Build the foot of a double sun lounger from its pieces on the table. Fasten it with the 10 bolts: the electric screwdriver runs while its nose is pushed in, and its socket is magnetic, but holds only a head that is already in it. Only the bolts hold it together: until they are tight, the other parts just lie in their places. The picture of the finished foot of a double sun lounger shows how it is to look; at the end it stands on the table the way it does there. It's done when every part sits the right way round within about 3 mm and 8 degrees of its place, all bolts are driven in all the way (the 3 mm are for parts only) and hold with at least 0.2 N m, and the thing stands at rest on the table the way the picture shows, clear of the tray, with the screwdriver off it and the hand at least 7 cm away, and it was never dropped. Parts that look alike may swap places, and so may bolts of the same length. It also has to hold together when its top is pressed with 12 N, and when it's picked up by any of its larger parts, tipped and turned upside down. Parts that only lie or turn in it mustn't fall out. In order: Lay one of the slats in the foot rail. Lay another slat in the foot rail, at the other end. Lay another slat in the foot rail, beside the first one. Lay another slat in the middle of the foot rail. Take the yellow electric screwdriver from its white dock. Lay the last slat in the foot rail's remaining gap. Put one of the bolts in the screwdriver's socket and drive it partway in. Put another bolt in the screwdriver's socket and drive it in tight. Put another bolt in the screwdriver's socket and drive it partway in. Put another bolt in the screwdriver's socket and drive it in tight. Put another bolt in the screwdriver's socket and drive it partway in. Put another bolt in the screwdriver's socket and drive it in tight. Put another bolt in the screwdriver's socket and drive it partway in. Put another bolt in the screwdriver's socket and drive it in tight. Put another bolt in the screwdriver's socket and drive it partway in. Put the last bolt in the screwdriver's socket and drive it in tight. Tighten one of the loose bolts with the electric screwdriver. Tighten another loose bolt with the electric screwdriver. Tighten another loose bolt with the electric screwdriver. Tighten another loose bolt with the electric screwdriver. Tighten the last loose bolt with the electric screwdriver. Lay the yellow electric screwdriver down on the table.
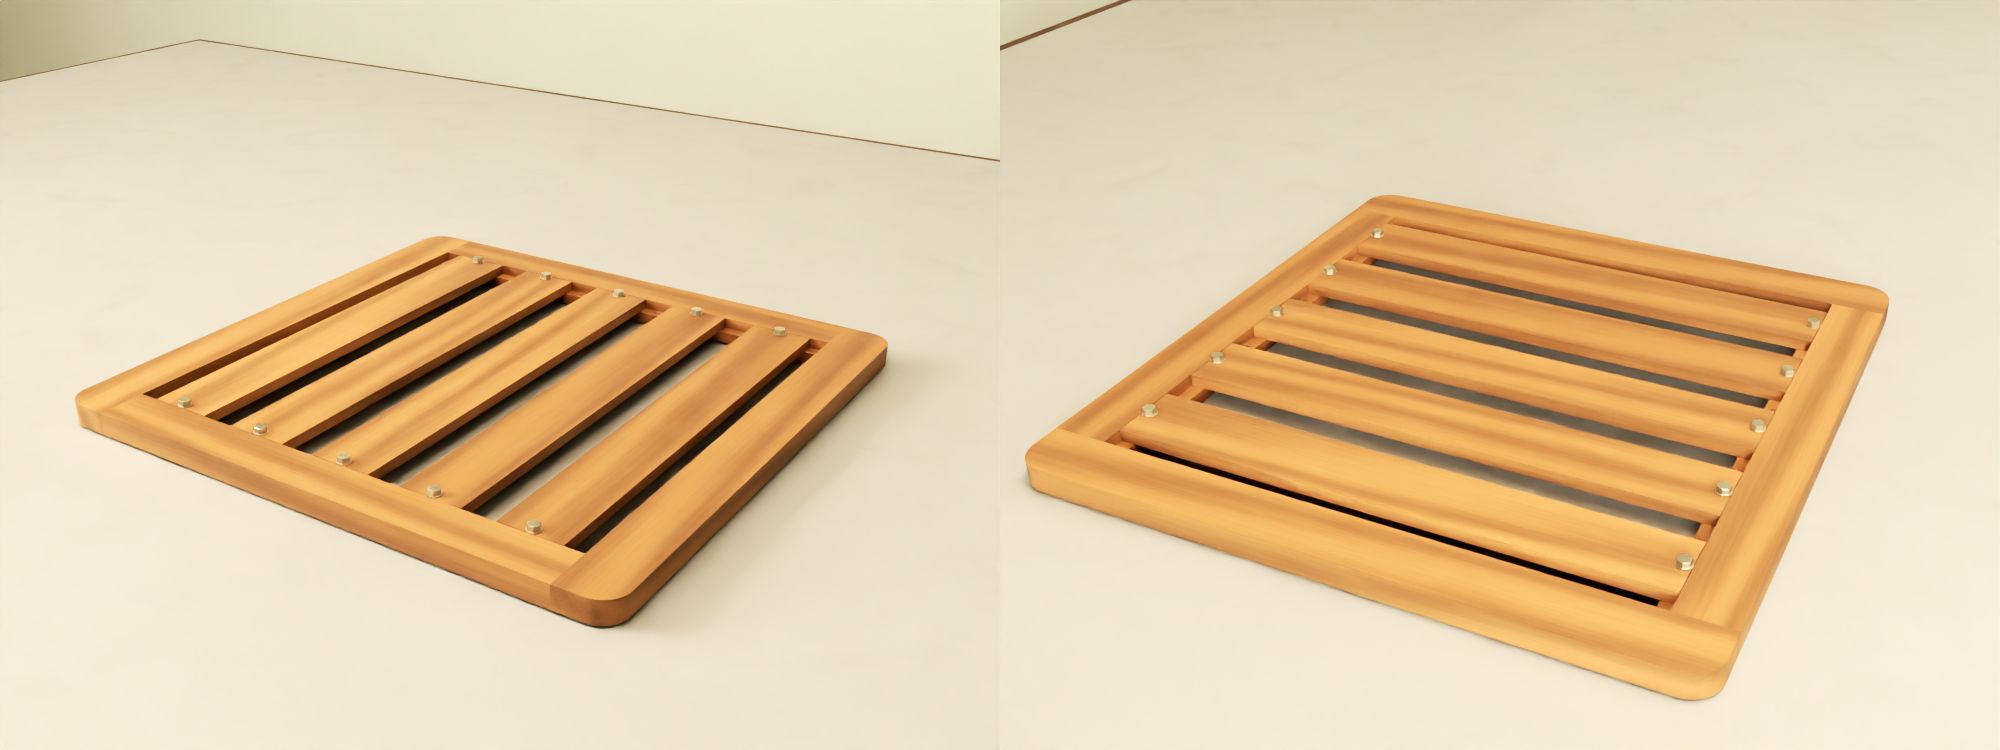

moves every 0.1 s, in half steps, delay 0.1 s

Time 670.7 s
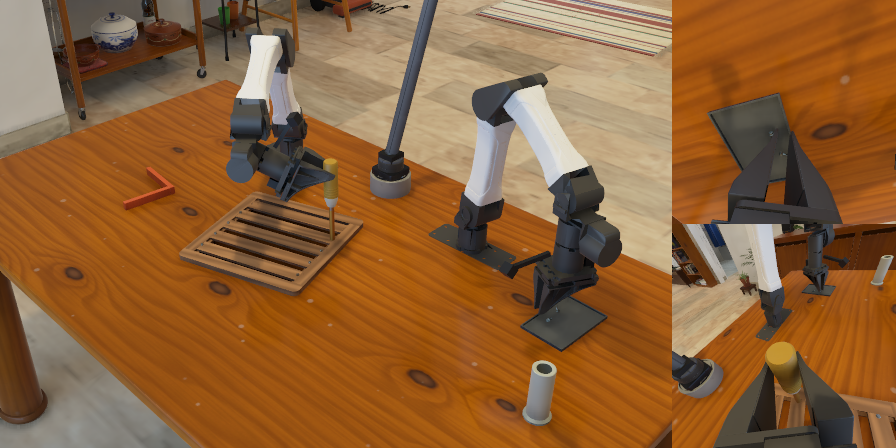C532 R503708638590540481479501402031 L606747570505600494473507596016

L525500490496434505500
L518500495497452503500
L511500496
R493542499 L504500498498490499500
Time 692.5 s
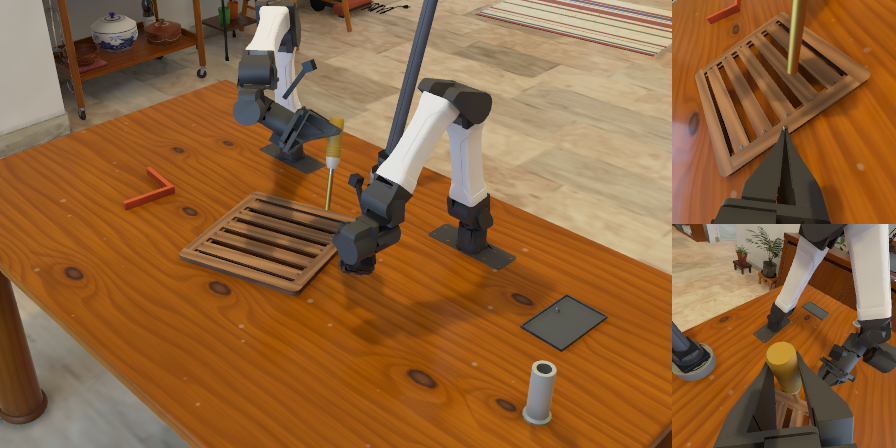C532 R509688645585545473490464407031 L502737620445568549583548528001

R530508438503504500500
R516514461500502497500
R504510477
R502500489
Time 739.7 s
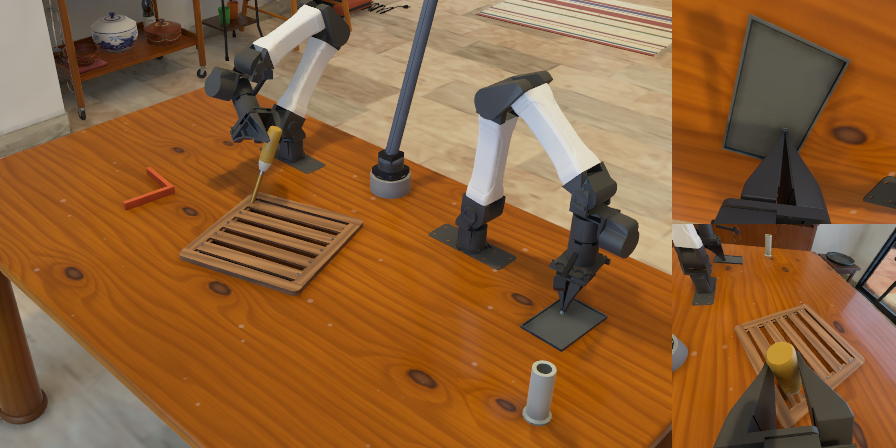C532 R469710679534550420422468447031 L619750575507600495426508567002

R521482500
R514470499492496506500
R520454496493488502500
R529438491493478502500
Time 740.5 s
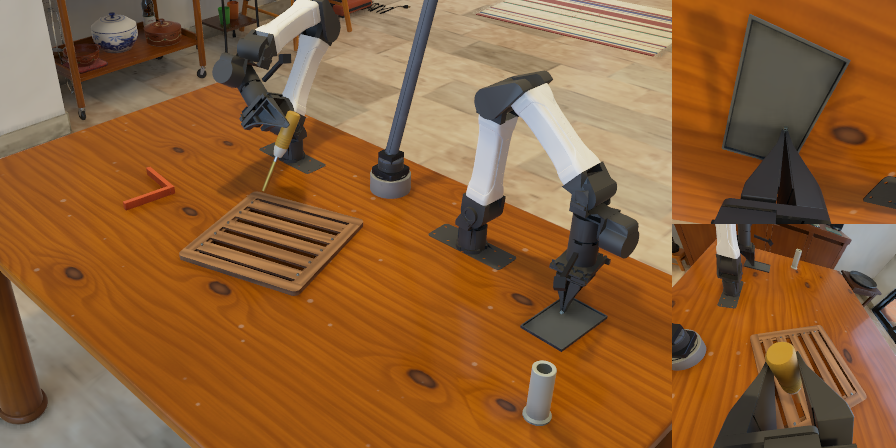C532 R481697676551549430441460430031 L619750575507600495426508567001

R583444448482418484500
R583456448482422481500
R572470457485436481500
R557480468487454481500
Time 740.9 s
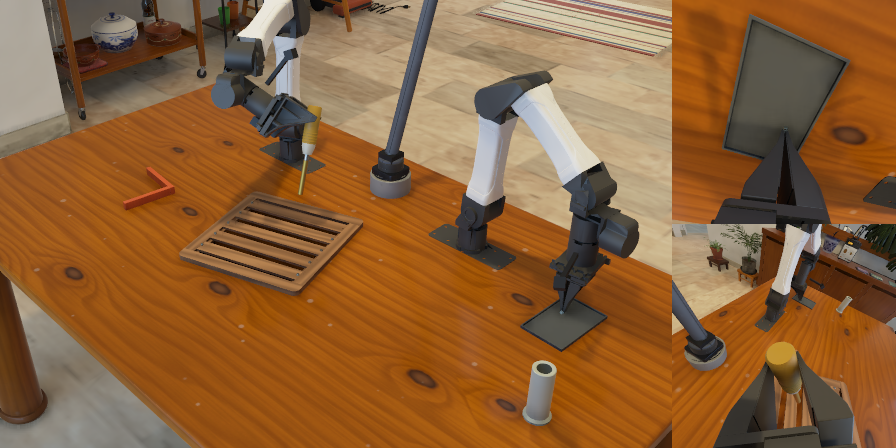C532 R497689665585539464483456412031 L619750575507600495426508567001

R536486481492474485500
hold
R507484498495494490500
hold
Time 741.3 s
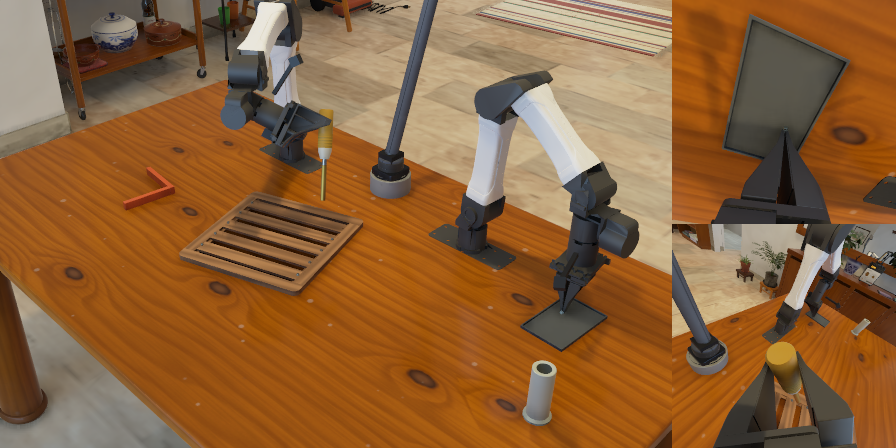C532 R501689663589536472491455411031 L619750575507600495426508567001

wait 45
L502500501
L502494501
L499482502
L496462499500502500500
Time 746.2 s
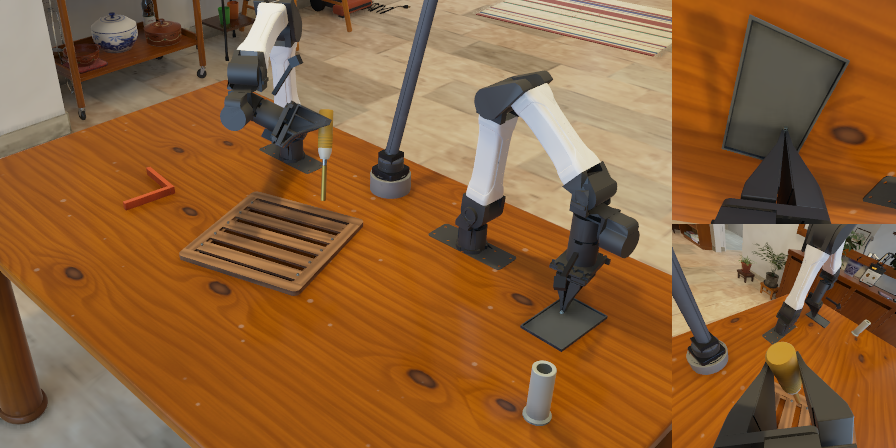C532 R501689663589536473491454411031 L619750575507600495426508567001

L487448491499508502500
L467448480496518505500
L442460466493528508500
L418480455491540511500
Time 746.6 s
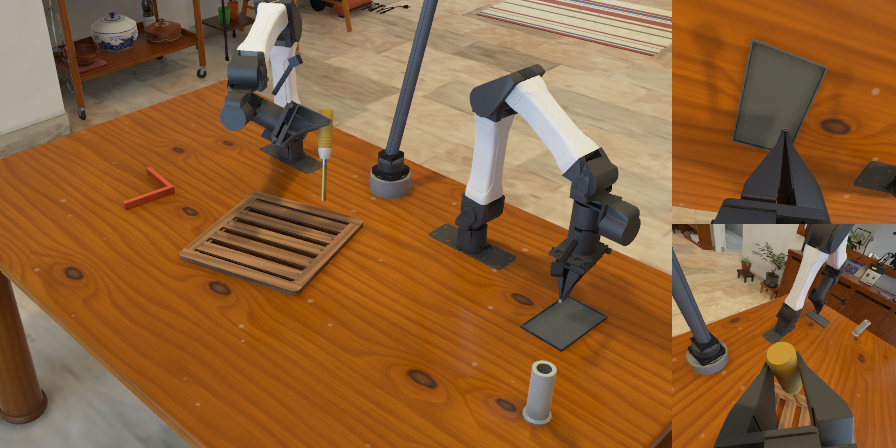C532 R501689663589536473491454411031 L614741572504600493433508574001

L397496450488548514500
L385502455487552515500
L377506462487554515500
L375504470490554515500
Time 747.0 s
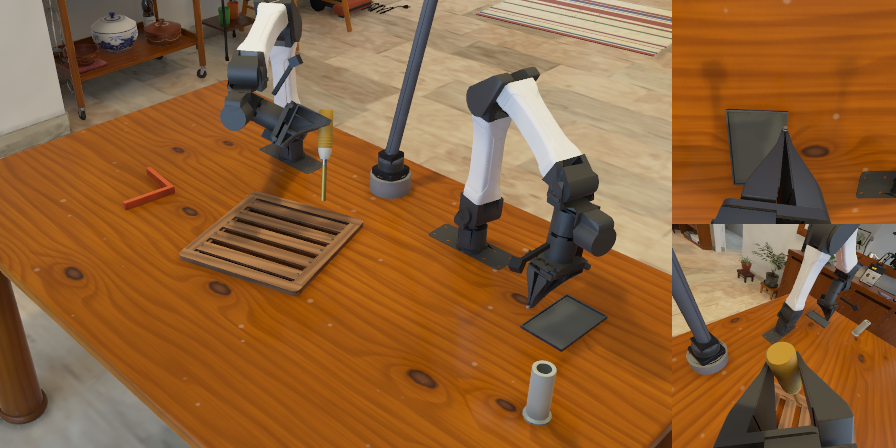C532 R501689663589536473491454411031 L593740563491599486459509591001

L375500479490554515500
L380500491490554515500
L381500500490554518500
L380500507491554519500
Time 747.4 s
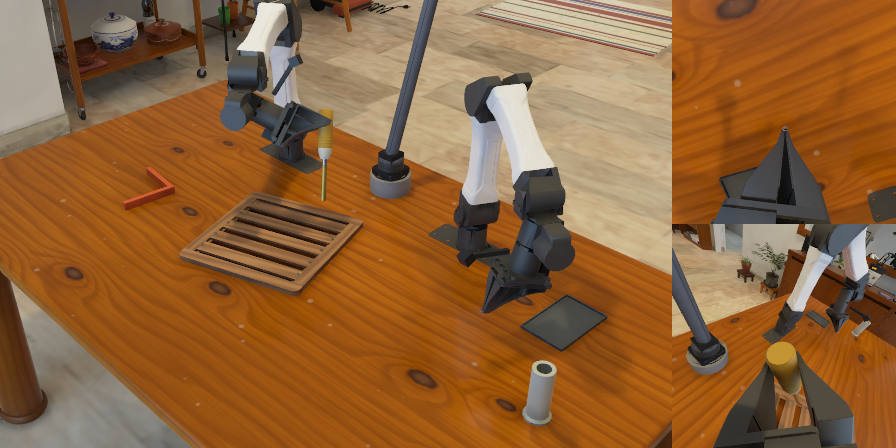C532 R501689663589536473491454411031 L573741561479597485487512598001

L379498514491554519500
L381496524491554519500
L381494537491554519500
L385496546494554519500
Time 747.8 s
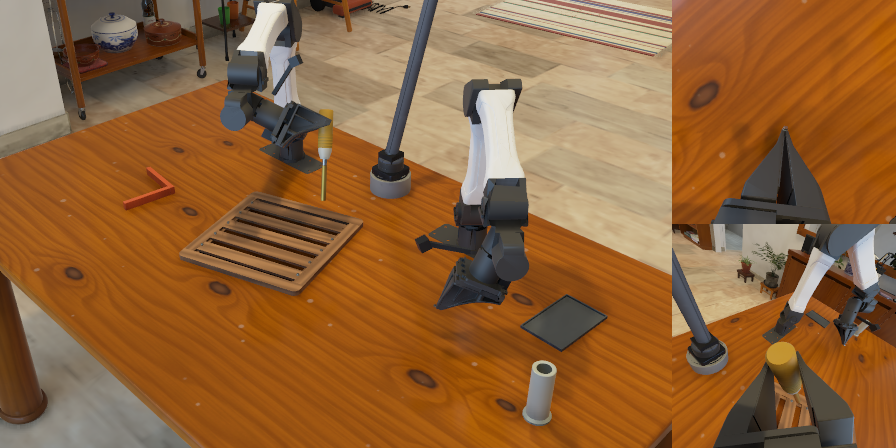C532 R501689663589536473491454411031 L548740565461592491523519596001

L389498557494554519500
L391498564496554520500
L397498572496554520500
L408500579497554521500
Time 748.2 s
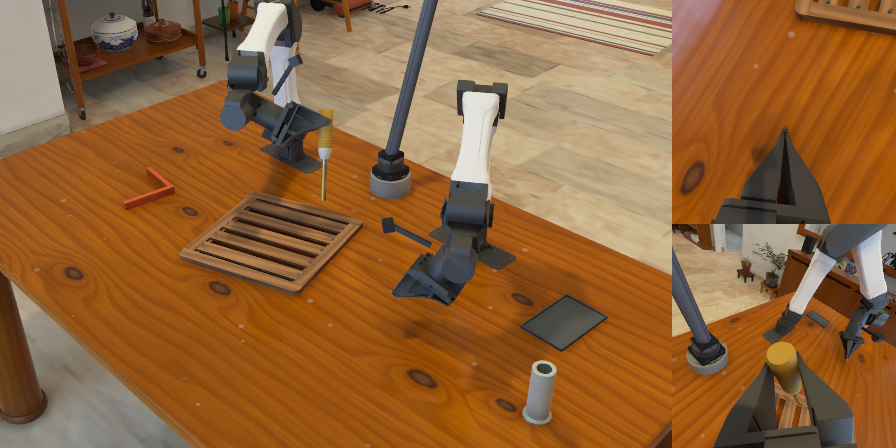C532 R501689663589536473491454411031 L528740577450586504551526582001

L415498585497554521500
L423494592499556523500
L430490598499554523500
L439492603502554523500
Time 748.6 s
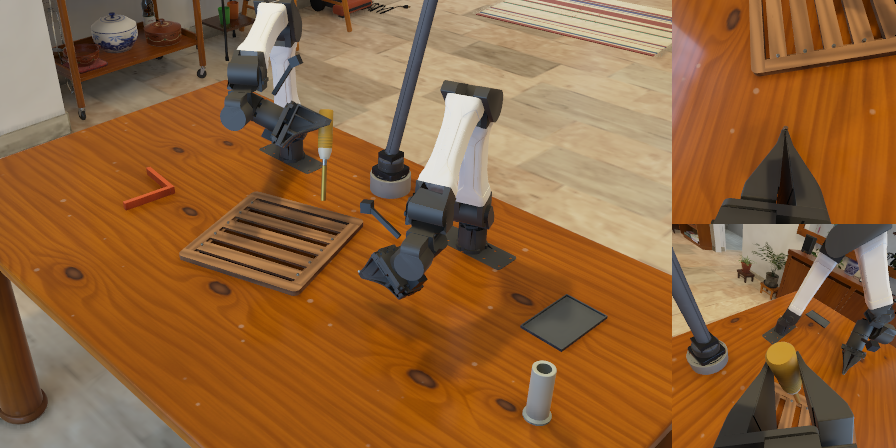C532 R501689663589536473491454411031 L515739591443580520570534563001

L445494609502554523500
L452492607502552523500
L461490596504546520500
L474490575505536515500
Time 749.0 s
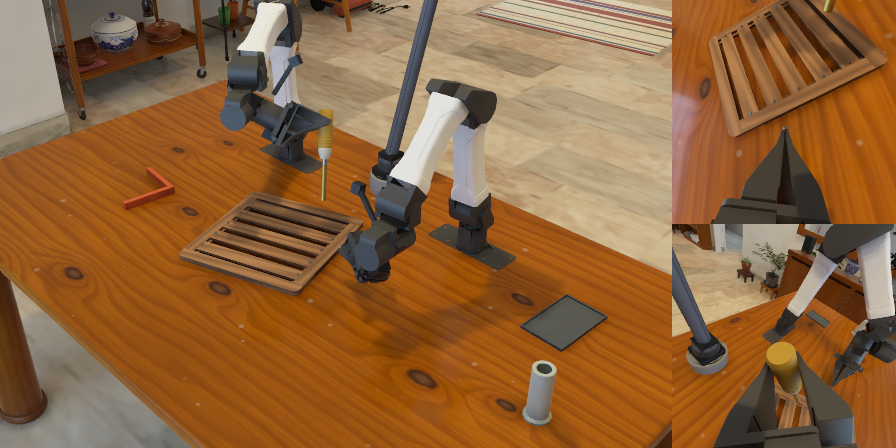C532 R501689663589536473491454411031 L505737611443571540581544537001

L484494552504524511500
L492496527
hold
hold
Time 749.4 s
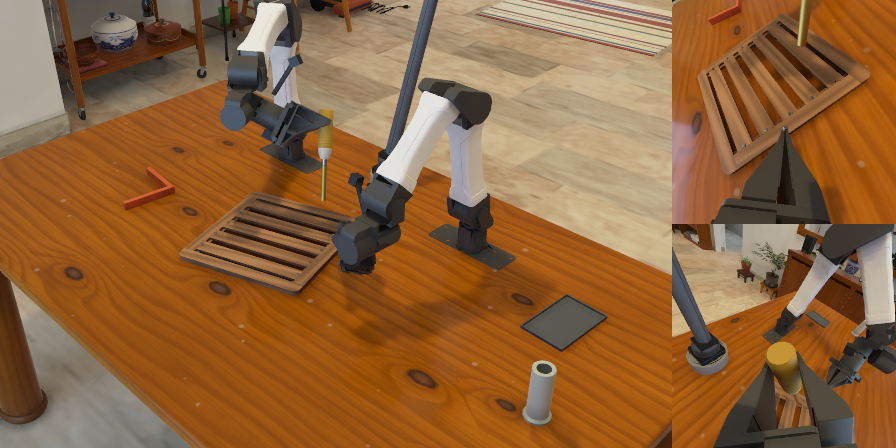C532 R501689663589536473491454411031 L502736619445568549583548527001

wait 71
R503484497498500493500
R506486487501500496500
R512486468503500500500
R523484443507502504500
R534482421510504506500
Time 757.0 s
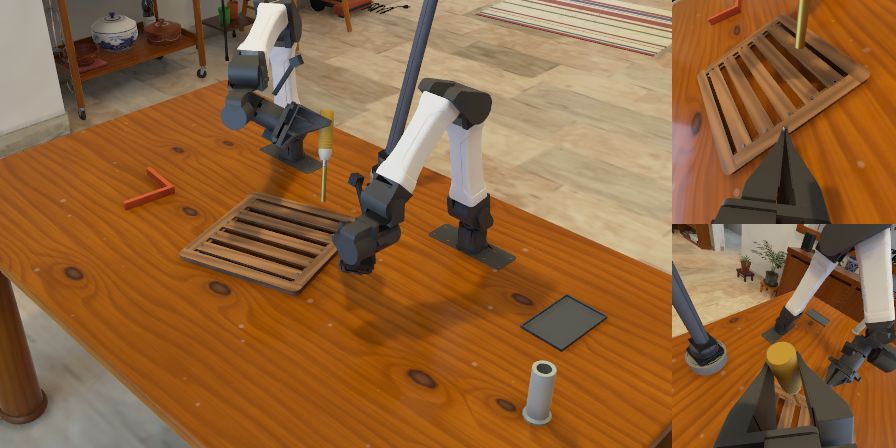C532 R502689660589538473492456410031 L502736619445568549583548527001

R545478412512506505500
R548478412512506505500
R546484420509506502500
R538494432506506500500
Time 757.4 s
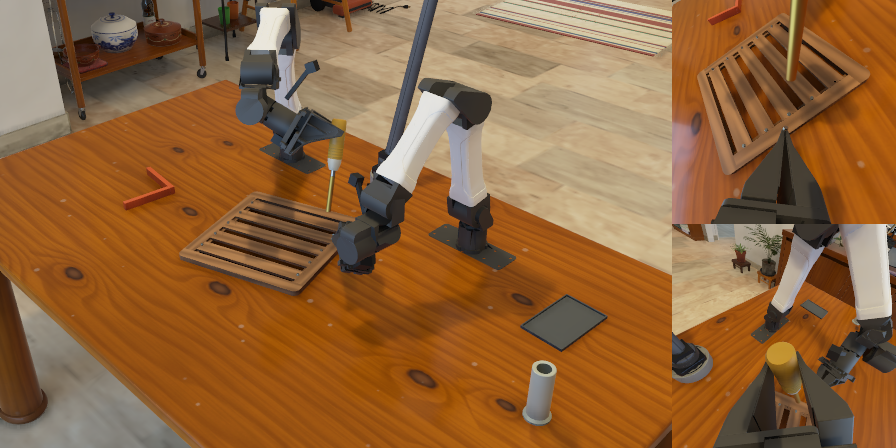C532 R510687643584547473490465407031 L502736619445568549583548527001

R523506449
R510512464500502497500
R504510477
R499504486
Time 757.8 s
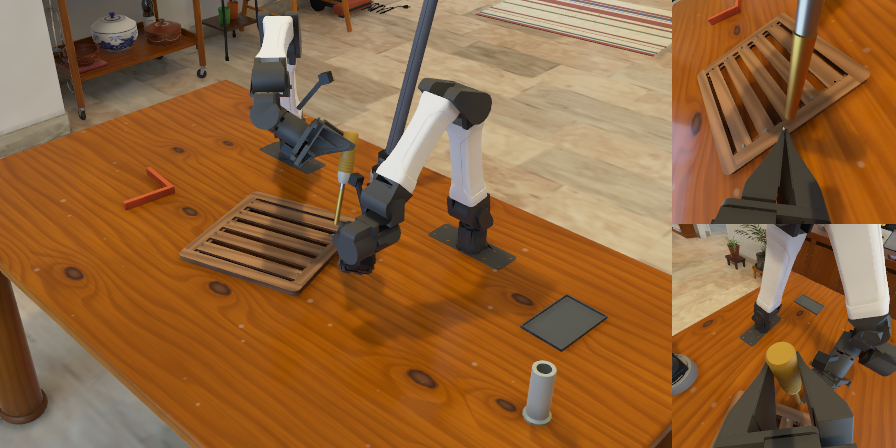C532 R513691634582549472487468406031 L502736619445568549583548527001

R501496493
hold
hold
hold
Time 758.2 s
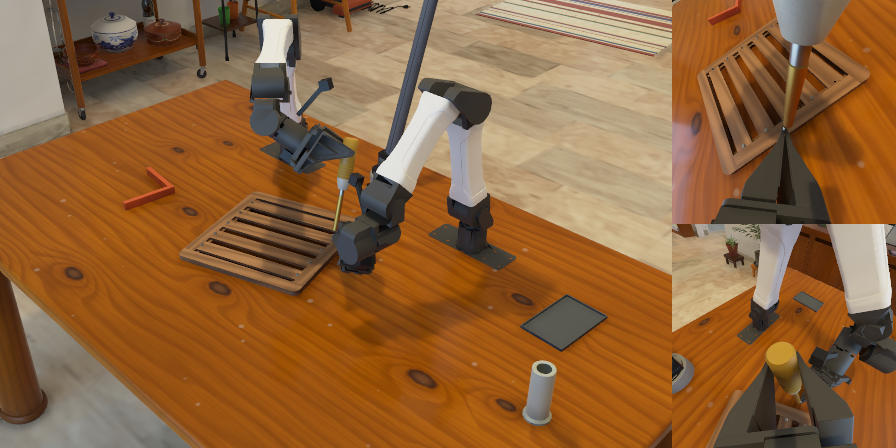C532 R513692633582549472487469406031 L502736619445568549583548527001

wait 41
R501490496494498495500
R502492491
R502494489
R501494487494500495500 L500498503500500500500
R501494490493500496500 L499496504
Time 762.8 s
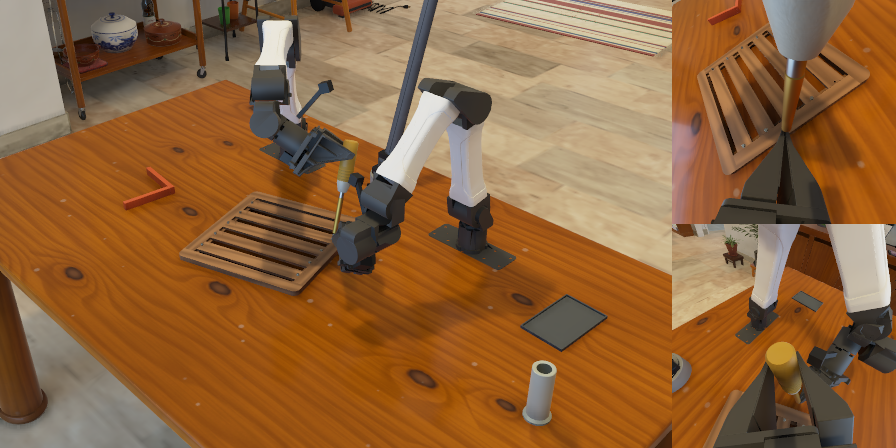C532 R513693632582549472487468406031 L502736620445568549583548527001

R499496492494500498500 L500494506503500500500
R498498496496500499500 L501490508506500502500
R498502499497500500500 L499488510
R497506503499500502500 L499488510507500504500
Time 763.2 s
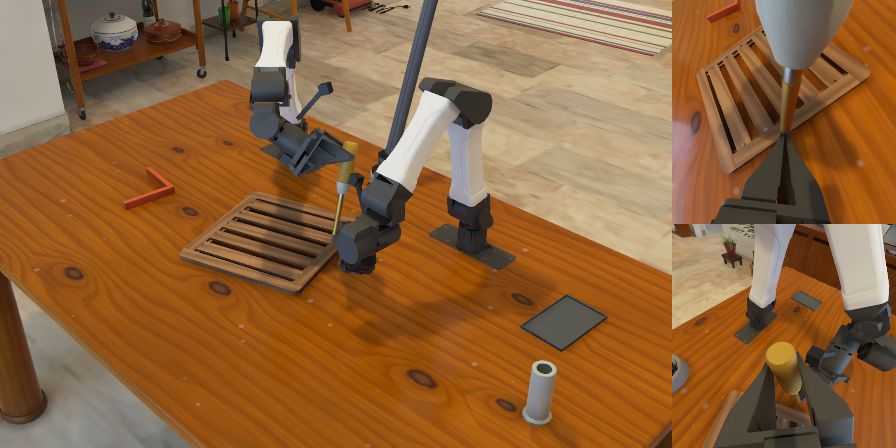C532 R513694631582549471486469406031 L502737620445568548584548527001

R497506503502502501500 L499486510
R494510516494498500500 L499484510
R487518539479490500500
R484526558466484499500 L499484510
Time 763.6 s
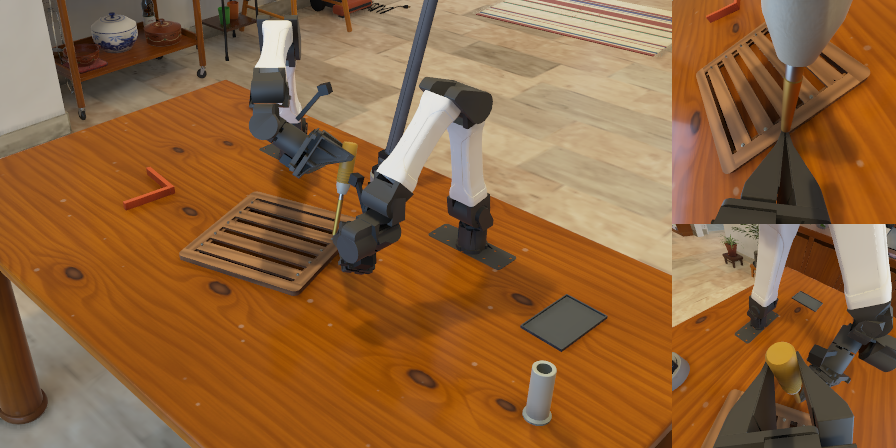C532 R512695635583547471489463408031 L502737620445568548584548527001

R483530562459482501500
R481534558456482502500 L501486511510502504500
R481536550455484500500
R484528534463488500500 L499486513
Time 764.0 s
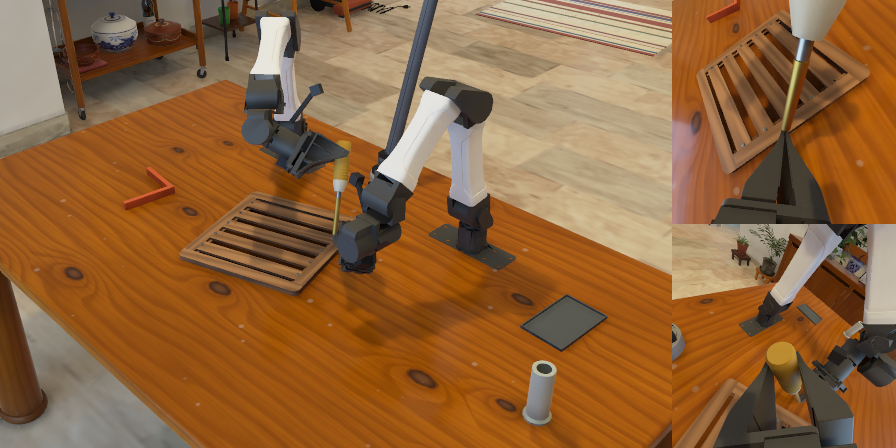C532 R509701646587538470499439421031 L502737620445568548584548527001

R491516516
R495506503
hold
hold
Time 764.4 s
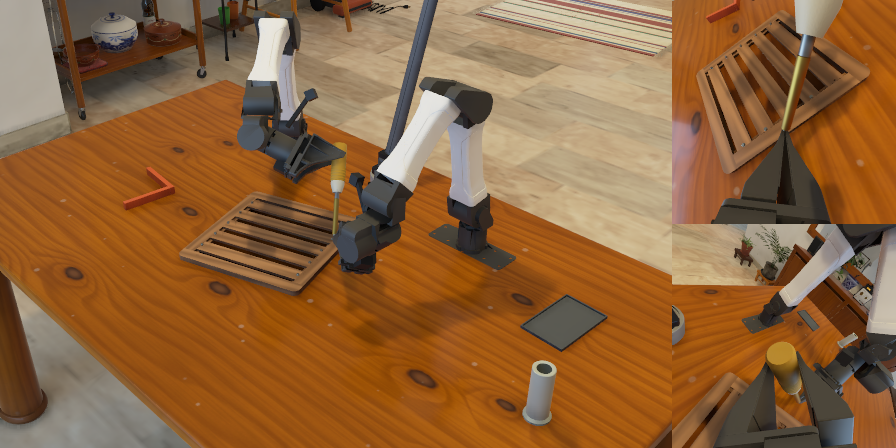C532 R508703648588535469501433426031 L502736620445568548584548527001

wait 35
R498500493495502503500 L501484514
R496506489492502506500 L501478520516502503500
R495512482488504511500 L503472527523502504500
R490520472487508515500 L504462535529502507500
R486526467486510519500 L504454541534504506500
R487524470 L504456541532504506500
R490518475486508517500 L504462535527504505500
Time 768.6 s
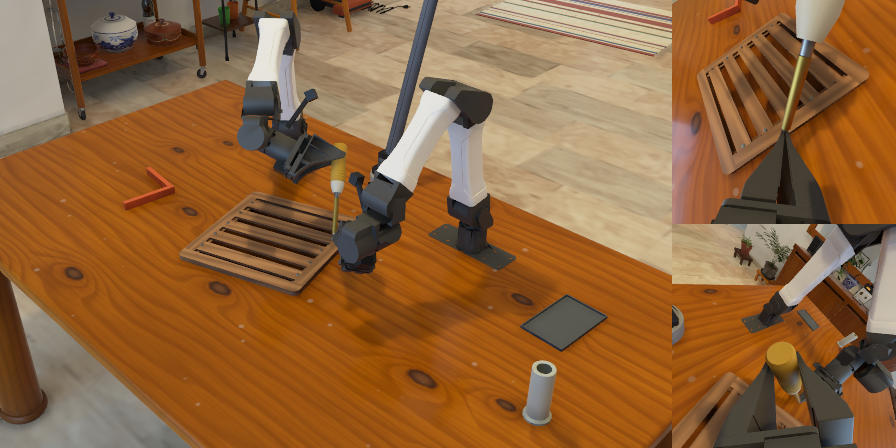C532 R508703648588536469501433426031 L502736621445567550583548528002

R495506485489504509500 L504476522517502504500
R498496493492500503500 L504488511510502504500
R500492497492498501500 L502492507506500502500
R500490500491498498500 L502496504504500501500
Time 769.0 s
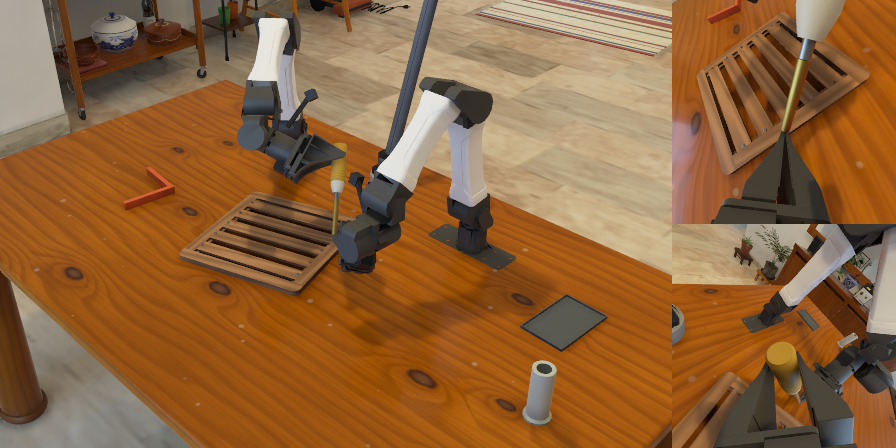C532 R508703648588535469501433426031 L502736620445568549583548527001

R500490500 L502496504
L500496506504502501500
hold
R501488498494498498500
hold
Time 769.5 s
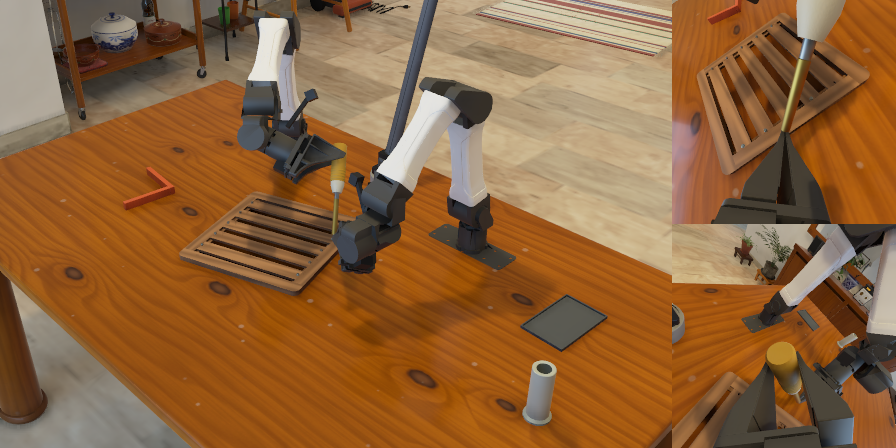C532 R508703649588535469501432426031 L502736620445568549583548527001

hold
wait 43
L502496507504500501515
L502496507504500501511
hold
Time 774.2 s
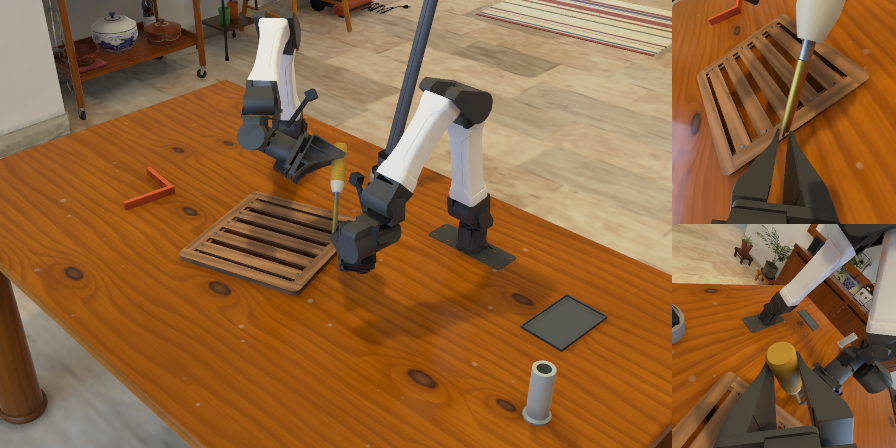C532 R508703649588535469501432426031 L502736621445567550583548528013

hold
L502498501
R502488504 L505494497500502500500
R501486508497496495500 L511490491497502500500
R497480513502496494500 L521482476494502500500
